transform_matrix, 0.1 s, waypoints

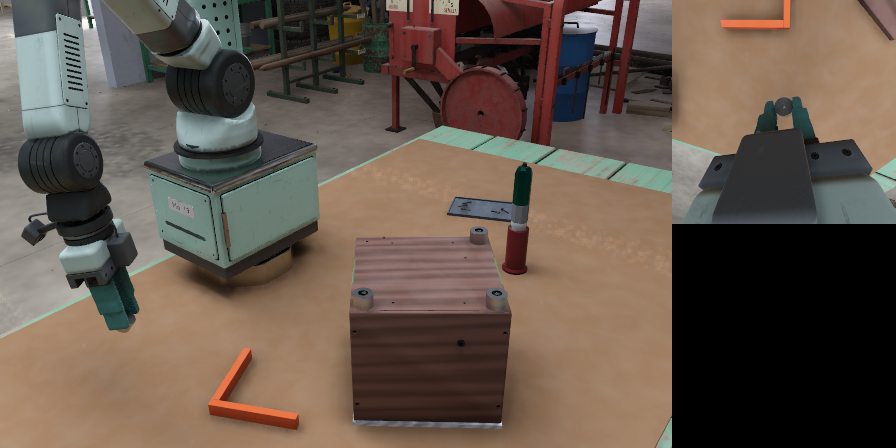R 182 -368 155, 12 8 -99, 60 -80 0, 25. Camera 890 -694 634, -61 66 -45, 75 66 -4
matrix: 0.793 0.599 0.115 0.182 0.593 -0.801 0.083 -0.368 0.142 0.002 -0.990 0.155; gripper: 0.025

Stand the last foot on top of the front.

matrix: 0.694 0.720 -0.013 0.230 0.720 -0.694 -0.015 -0.318 -0.020 0.001 -1.000 0.179; gripper: 0.000
